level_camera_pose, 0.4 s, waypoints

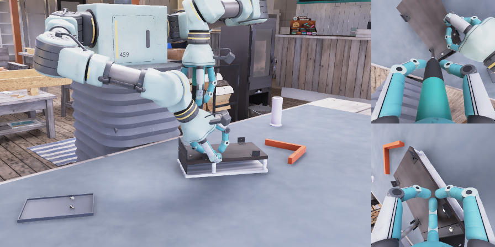R 91 336 918, 54 79 28, -71 61 -36, 11, tips 0 -14 133, 12 7 133, -12 6 133. L 35 202 1005, 0 100 -1, 8 -1 -100, 32, tips 0 24 147, 21 -12 147, -20 -12 147. Base. Camera 389, 0 26 96, 100 -1 0
R523584480554579528429561464011t500500500i500500500m500500500 L509550501500600499508499400032t500500500i500500500m500500500 B500500500

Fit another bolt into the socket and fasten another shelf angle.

R523585479554579528430561463014m500507502 L509551501500600500508500400016t500495498i495503498m503502499
